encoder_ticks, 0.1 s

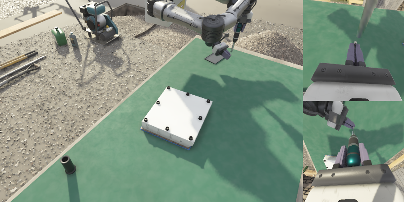R joints 87 22 -78 102 90 -101 -31, 489 -41 309, -1 1 -100, 94 34 0, 31. L joints 78 14 -127 113 -17 -78 -62, 476 -34 112, 87 -40 -29, -42 -91 1, 2. Torso joints 333. Base. Camera 582 -1326 878, -33 63 -70, 89 46 -1
3039,2304,1160,3204,3071,901,1697,31,2939,2210,605,3333,1858,1160,1346,2,333,0,0,2048

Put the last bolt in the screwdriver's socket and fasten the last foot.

3038,2303,1160,3203,3070,902,1696,0,2939,2210,605,3333,1858,1160,1347,0,333,0,0,2048
